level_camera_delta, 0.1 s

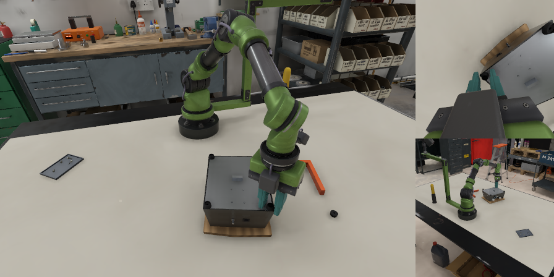R 122 402 334, 0 100 -1, -82 1 57, 24. Camera 505, -2 56 83, 100 4 0

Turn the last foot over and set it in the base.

R501495500500500500508
